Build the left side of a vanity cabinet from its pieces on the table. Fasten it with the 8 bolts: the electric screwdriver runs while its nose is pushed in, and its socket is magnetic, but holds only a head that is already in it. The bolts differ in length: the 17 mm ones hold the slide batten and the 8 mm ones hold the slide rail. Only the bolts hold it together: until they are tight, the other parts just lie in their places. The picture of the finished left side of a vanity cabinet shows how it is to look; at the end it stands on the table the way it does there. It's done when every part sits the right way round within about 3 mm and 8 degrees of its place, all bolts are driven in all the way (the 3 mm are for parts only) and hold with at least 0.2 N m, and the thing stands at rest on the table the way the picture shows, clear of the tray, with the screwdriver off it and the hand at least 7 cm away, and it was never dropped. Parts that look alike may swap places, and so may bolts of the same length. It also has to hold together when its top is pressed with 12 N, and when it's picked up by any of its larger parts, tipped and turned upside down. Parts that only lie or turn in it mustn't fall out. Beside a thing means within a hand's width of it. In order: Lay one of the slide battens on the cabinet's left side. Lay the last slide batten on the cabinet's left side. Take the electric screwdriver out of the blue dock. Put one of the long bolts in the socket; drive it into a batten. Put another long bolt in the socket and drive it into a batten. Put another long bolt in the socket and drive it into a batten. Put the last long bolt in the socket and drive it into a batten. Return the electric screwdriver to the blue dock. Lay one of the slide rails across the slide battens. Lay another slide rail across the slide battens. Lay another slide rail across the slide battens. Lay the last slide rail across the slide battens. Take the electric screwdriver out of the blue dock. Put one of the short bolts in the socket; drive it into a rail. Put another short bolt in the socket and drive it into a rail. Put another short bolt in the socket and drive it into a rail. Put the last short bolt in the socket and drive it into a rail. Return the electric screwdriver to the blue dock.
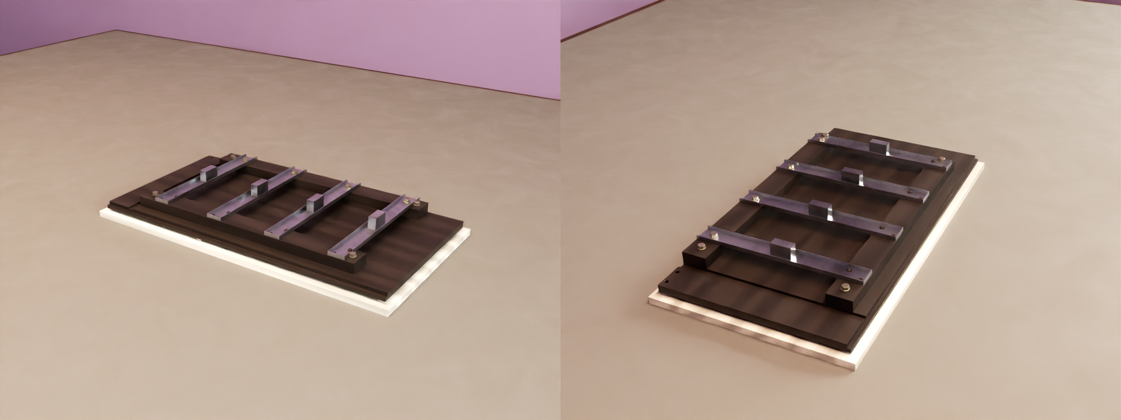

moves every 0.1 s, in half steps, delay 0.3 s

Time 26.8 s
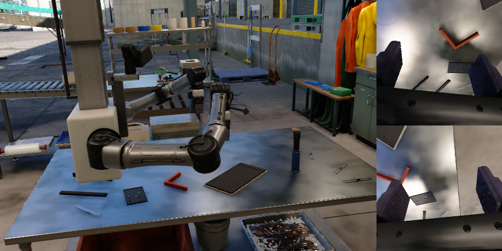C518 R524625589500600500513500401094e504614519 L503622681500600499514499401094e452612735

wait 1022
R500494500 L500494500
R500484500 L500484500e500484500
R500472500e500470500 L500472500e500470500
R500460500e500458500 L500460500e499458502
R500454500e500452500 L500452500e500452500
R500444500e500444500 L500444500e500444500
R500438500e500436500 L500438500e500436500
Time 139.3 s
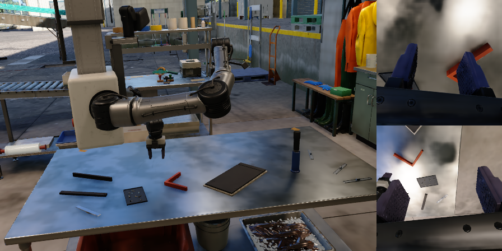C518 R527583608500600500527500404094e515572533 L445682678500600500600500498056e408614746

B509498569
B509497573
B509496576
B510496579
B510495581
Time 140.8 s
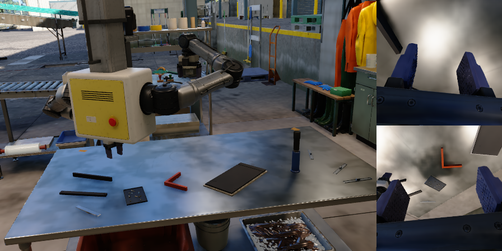C518 R492583706500600500591500458094e541572647 L386682689500600500566500575056e311614707

B503493559
B502494554
B502495549
B502495542
B501496535
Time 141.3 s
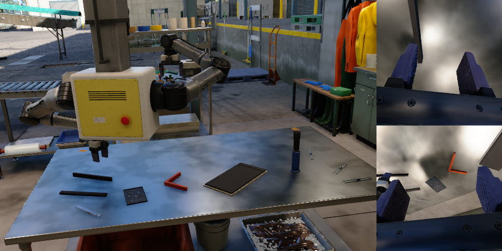C518 R468583722500600500598500482094e530572679 L369682680500600500546500589056e292614678

B500497528
B500498522
B501499515
hold
hold
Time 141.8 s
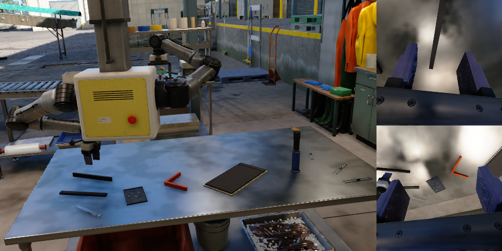C518 R453583728500600500600500496094e520572695 L362682673500600500533500594056e285614658

hold
hold
hold
hold
hold
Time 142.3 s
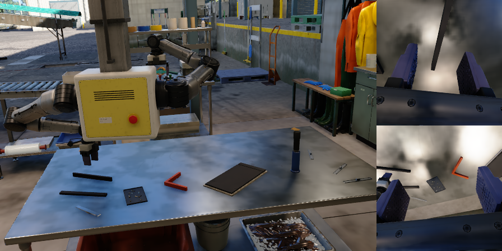C518 R451583729500600500600500498094e518572697 L360682672500600500531500595056e284614654

hold
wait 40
L500502500500500500478
L500510500
L501524503
L503544503500502500500
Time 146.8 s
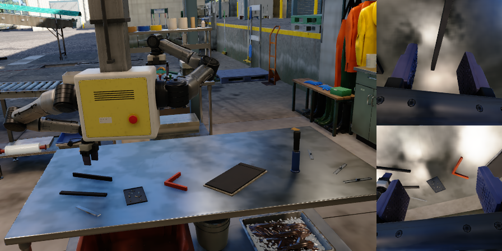C518 R451583729500600500600500498094e518572698 L360682672500600500531500595056e284614654

L503564503
L503570503500502500500
L503566503500502500500
L504550501
L502534501e511512506
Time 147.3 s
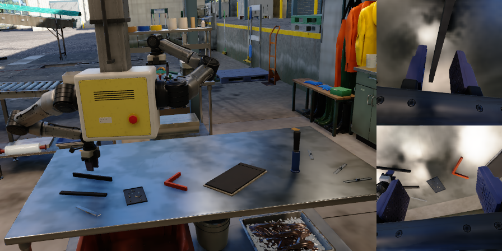C518 R451583729500600500600500498094e518572698 L361694673499600500532501595034e286619655

L500520500
L499508502
hold
L500500500500500500466
hold
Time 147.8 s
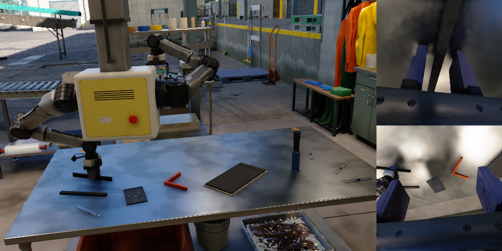C518 R451583729500600500600500498094e518572698 L361704673499600500533501594034e289624656

L500500500
hold
hold
hold
hold
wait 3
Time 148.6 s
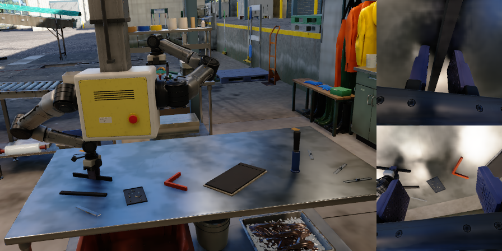C518 R451583729500600500600500498094e518572698 L361704673499600500533501594023e289624656

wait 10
R500502500500500500460 L500498500
R495516496498498506460e508500496 L500492500
R489534494496494511460e518502491 L500480500
R481558489493490519500e527510488 L500466500
R473578486493486527500 L502452501500502500500
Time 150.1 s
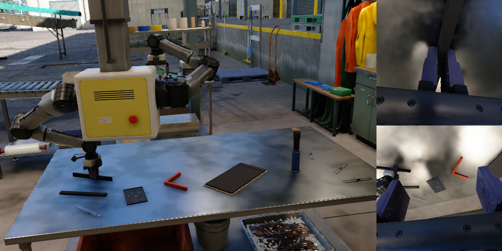C518 R451583729500600500600500498094e518572698 L361704673499600500533501594009e289624656

R469590485491484531463 L516446508502506494500
R468592482491484533500e520578490 L535448514504512489500
R470588483493484533500 L557448524506518483500e513494530
R473586486494484534500 L575448535509522480500
R471588486494484534500 L581450535512526477500
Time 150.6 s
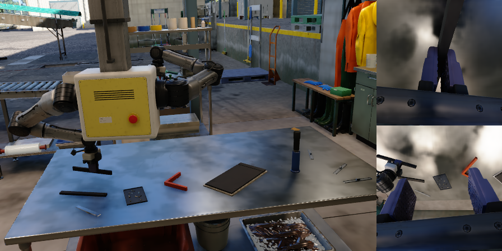C518 R446600726481598493598519508069e524580695 L363694674501600501535499594009e287620656

R472580484496484535500 L577450533512526477500
R472580484497486533500 L575454535514524477500
R473574486496488530500 L575454535515524476500e527496537
R472566488498492523500 L572456531517526476500
R470556489499496515500 L570456531518524479500
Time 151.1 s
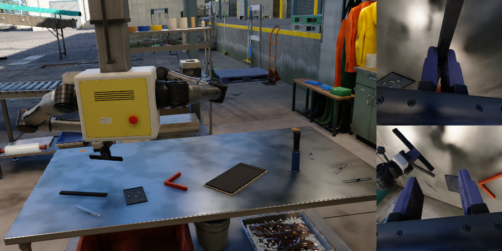C518 R437624722453587483585549520050e527604691 L382680682520598507552483584009e293620665

R468546489500498506500 L568456530520522479500
R470540489 L566456529520522479500
R477528492 L562458528520524479500e523494525
R486518493 L558460527522522478500
R495508496 L558460527524520479500
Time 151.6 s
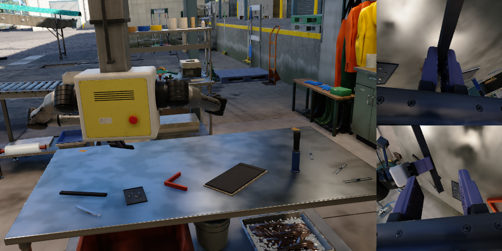C518 R429641719440577478573564525050e525618687 L401668691543589515563459566009e301620675

L557462524524520481500
R500500500 L553464523524518481500e522500521
R499500502 L547468523523516483500
L535476516519512488500
L523484508513508492500
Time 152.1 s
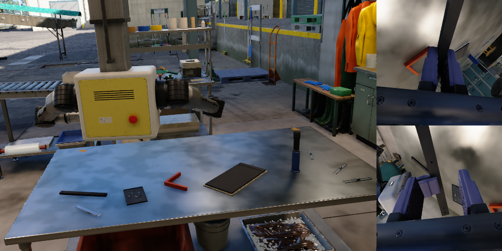C518 R426646717440577478573564525050e523621686 L418657698562575522564435541009e308620681

L511492504506504496500
hold
hold
hold
hold
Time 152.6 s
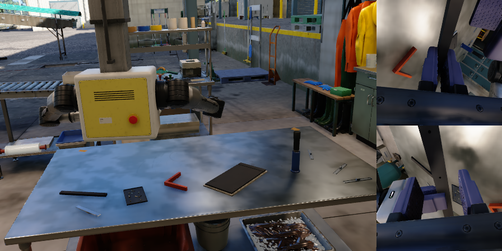C518 R426646717440577478573564525050e523621687 L426651702572565525560424524009e312621684

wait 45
R500500500500500500490
R496504499
R492510497
R487516495497500501500
R483520494
R485520495
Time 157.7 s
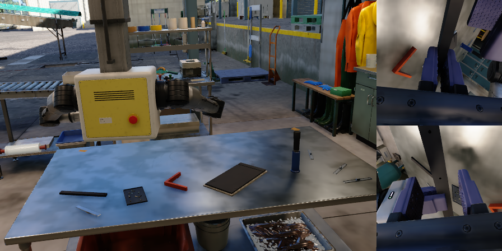C518 R425646717440577478573564525045e523621687 L426651702572565525560424524009e312621684

R487516495
R491512497 L500500500
R494508498
hold
hold
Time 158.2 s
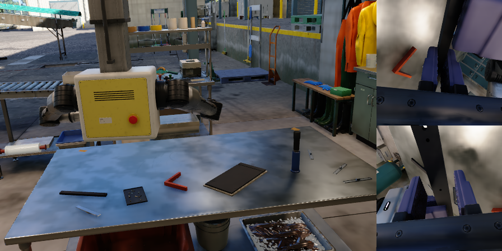C518 R421651716440576477572565524040e520624687 L426651702572565525560424524009e312621684

R500500500500500500460
hold
hold
hold
hold
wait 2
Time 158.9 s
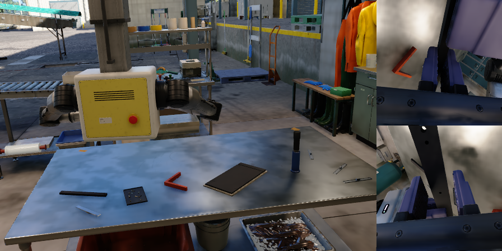C518 R421652716440576477572565524033e520625687 L426651702572565525560424524009e312621684

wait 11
L500500500500500500522
hold
hold
hold
hold
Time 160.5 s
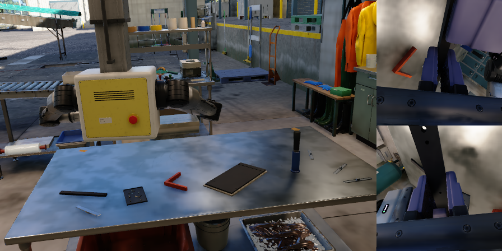C518 R421652716440576477572565524021e520625687 L426651702572565525560424524010e312621684

hold
L498498499
L492494497
R500498500 L485488495
R504494501 L472478490
R508490503 L460472488
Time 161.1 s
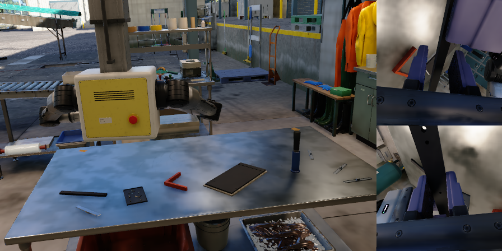C518 R421652716440576477572565524021e520625687 L426651702572565525560424524031e312621684

R514486503 L445476489
R521484501502496501500 L431484491e434458458
R534488493508490501500 L419492495
R545498482513486498500 L412500497
R556510467518480496500 L410504498
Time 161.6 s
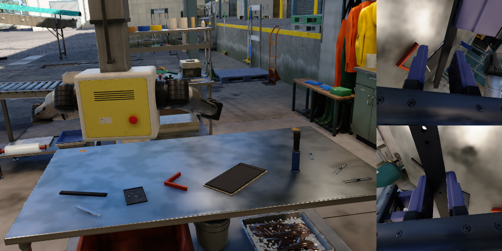C518 R423650716440576477572565524021e521624686 L417645699572565525560424524031e303615679

R563518459520474497500 L409506500
R568522458522472497500 L409506500
R568522458523472495500 L408504502
R568522458521472495500 L408504502
R568522458520472497500 L408504502
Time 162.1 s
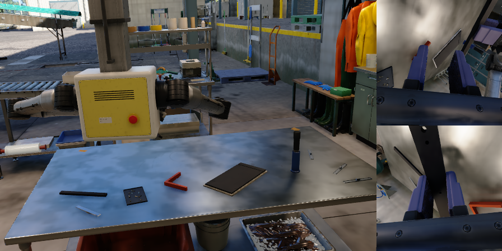C518 R436650710444580479568559544021e532622680 L393645698572564525560424524031e283603661

R568522456520470497500e555480452 L413502499
R569524454519470494500 L422504498
R569522454519470494500 L443502499
R569522454517470493500 L466502501
R573522456517470493500 L485502501
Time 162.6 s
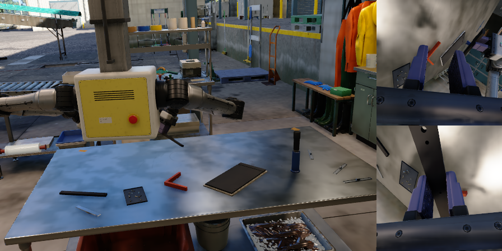C518 R454656698453586483554544572021e548618667 L368646699572564525560423524031e273593639

R573520456517470493500
R572520453517468493500
R572522453515468493500 L500500500
R574524452515468495500
R576524452515468495500
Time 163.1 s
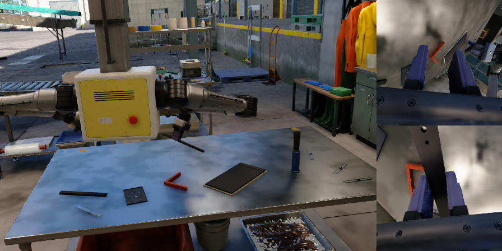C518 R474662686462592486532527591021e561612650 L359646699572564525560423524031e271590632

R576524452513468492500 L500500500501500498500
R576522452513468492500 L500500500
R574522452513468492500
R577524451512466491500
R579524451512466491500
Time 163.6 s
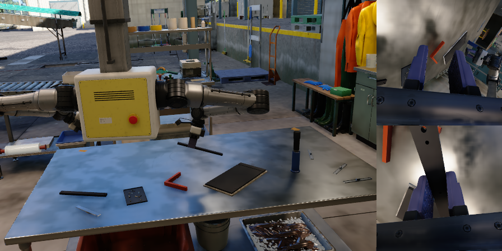C518 R494669672472595489503512599021e570601631 L359646698573564525559423524031e271590632

R579524451512468491500
R579524449510468491500
R581524450510466491500
R581524450510466491500
R580524447508466490500
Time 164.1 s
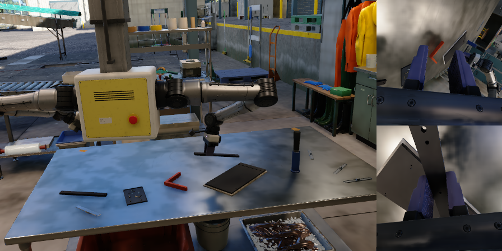C518 R515675659482598494473501596021e574586614 L359646699573564525559423524031e271590632

R581524446506466489500
R580524447506466489500e495468473
R577526451506468489500
R568528456505472491500
R549532469503480492500
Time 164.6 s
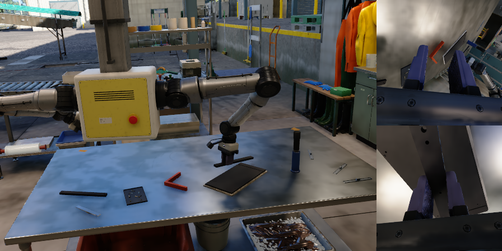C518 R537682645492600497443498582021e573573605 L359646698573564525559423524031e271590632

R529534483502488494500
R511528493
R503518499
R500510500500500500500
hold
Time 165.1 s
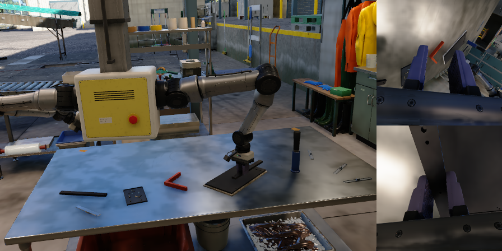C518 R553690635500600500426500567021e573572603 L359646698573564525559423524031e271590632

hold
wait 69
R500502500
R500512500
R500522500
R500528500
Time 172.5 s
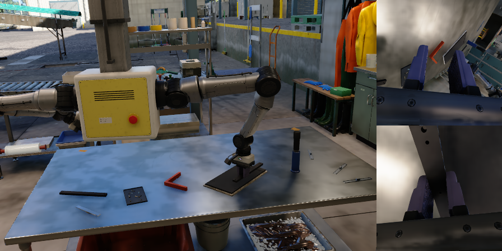C518 R553693634500600500426500567021e573574604 L359646699573564525559423524031e271590632

R500528500
R500522500
R500516500
R500510500
R500508500
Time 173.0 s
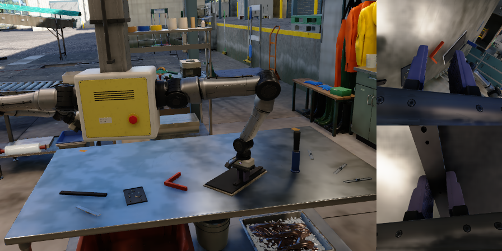C518 R553699634500600500426500567021e574578607 L359646699573564525559423524031e271590632

hold
R501502498
hold
R500502500
hold
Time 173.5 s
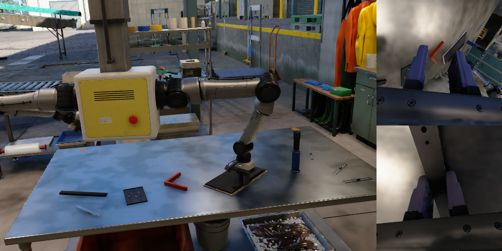C518 R553702634500600500426500567021e574581608 L359646699573564525559423524031e271590632

hold
L500500500
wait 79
R498504499
hold
hold
R496504501
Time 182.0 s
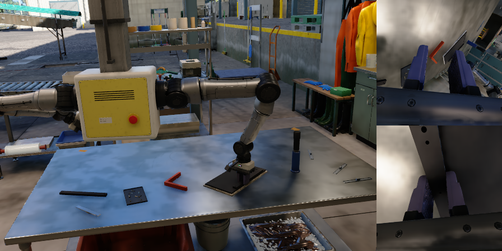C518 R553702634500600500426500567021e574581608 L359646699573564525559423524031e271590632

hold
hold
hold
hold
hold
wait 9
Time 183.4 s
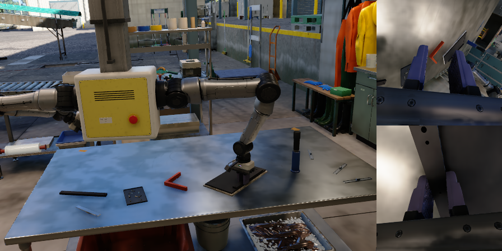C518 R553702634500600500425500567021e574581608 L359646699573564525559423524031e271590632

hold
hold
R500502500
hold
hold
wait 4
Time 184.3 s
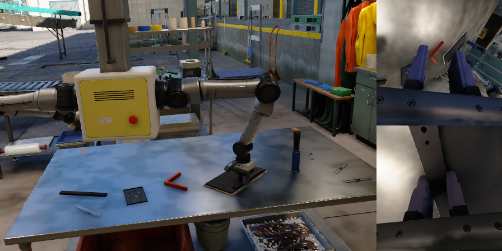C518 R552702634500600500426500567021e574581608 L359646699573564525559423524031e271590632

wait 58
R500502500499500502521
hold
hold
R500502500500500500500
hold
hold
R500498500
R500494500
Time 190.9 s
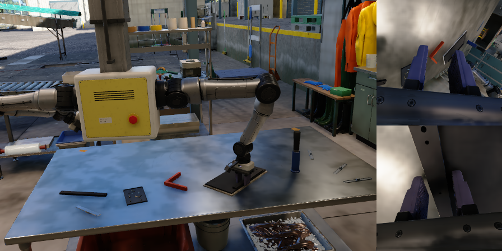C518 R552702634500600500426500567040e574582608 L359646699573564525559423524031e271590632

R500486500
R500474500
R500464500
R500452500
R498452499
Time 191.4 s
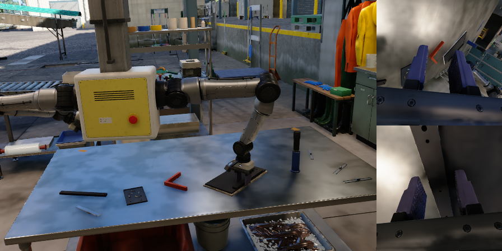C518 R552701634500600500426500567042e574580608 L359646699573564525559423524031e271590632

R501464498
R500480500
R500492500
hold
R500500500
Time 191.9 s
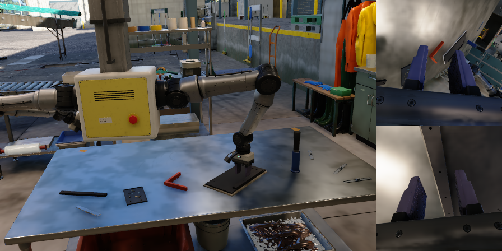C518 R552690634500600500426500567042e573570603 L359646698573564525559423524031e271590632

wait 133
R497500501 L498500499499500502525
R491498507 L493508491497498503500
R481494519e501510496 L485516482494496506500
R462490535 L471532469488492511500
R446486551 L460544456482488515500
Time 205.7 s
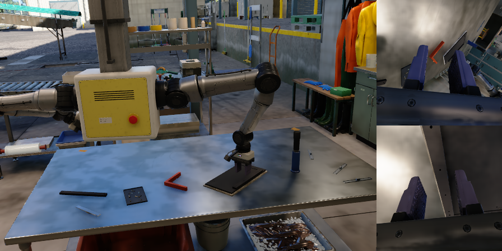C518 R552689634500600500426500567042e572570603 L359646698572564525560423524031e271590632

R437484558 L455548448478486520500
R433484563 L453548446478484522500
R433484565 L452548449479484522500
R433482565 L454546450479484522500
R433480565 L459544454482482521500
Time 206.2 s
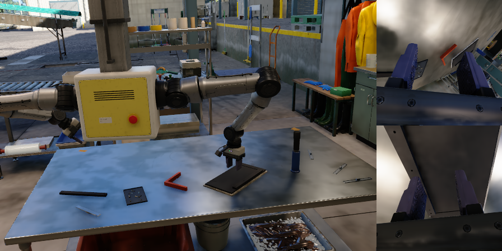C518 R541686645500600500426500567042e573575605 L351655689562575522565435539056e270588625

R434482566 L460542456482482521500
R434484566 L461540459481482523500
R432484567 L463536461483480524500
R433484565 L465532462485480524500
R435484564 L466530463485480524500
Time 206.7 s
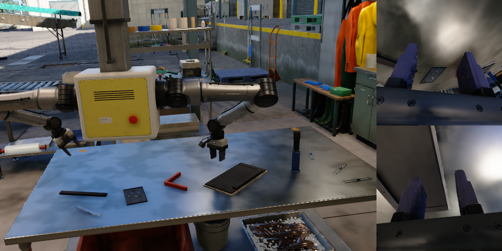C518 R523681663500600500426500567042e574589617 L339668675542589515568458560056e269586619

R435482564e474546575 L467530467486480523500
R434482566 L471528469488480523500
R435484564 L473524474490480524500
R440486557 L477520475490482522500
R455488544 L483514481491486518500
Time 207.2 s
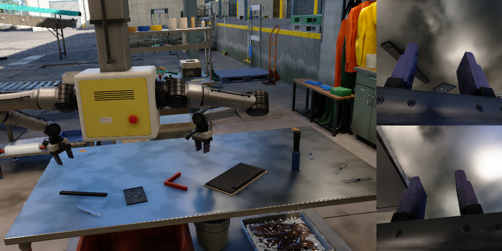C518 R504676680500600500426500567042e568605635 L329677665519598507562482577056e269586618

R472492531 L489510488495490513500
R486496514
hold
hold
hold
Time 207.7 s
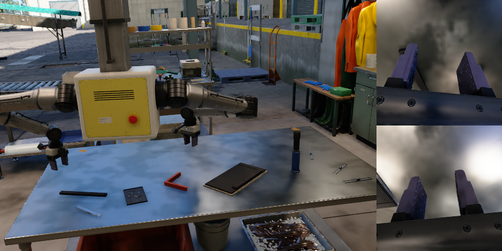C518 R491672694500600500426500567042e560613651 L323682660500600501551499586056e269588621

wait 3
B500499501
B501493507
B503481518
B504467531
B505454543
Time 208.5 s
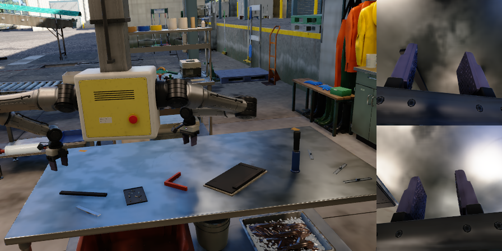C518 R490672695499600500426499567042e559613652 L323682659500600501550500586056e269589620

B506446551
B505441555
B501440556
B498443554
B497449548
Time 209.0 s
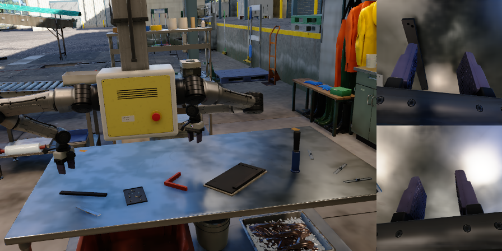C518 R498672707500600500417500555042e571614672 L339682647500600501537500593056e288588603

B496459539
B496471528
B498485515
R494502498
hold
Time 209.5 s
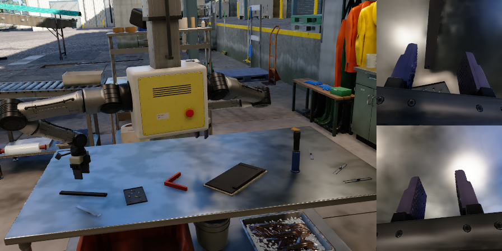C518 R507672719500600500408500539042e585613699 L361682632500600501520499598056e320589578

hold
hold
hold
hold
hold
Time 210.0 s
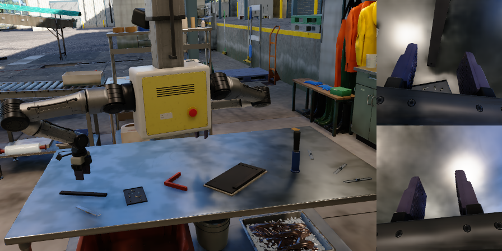C518 R507672720499600500407499538042e587614703 L362682630500600500519500598056e324589575

hold
hold
hold
hold
hold
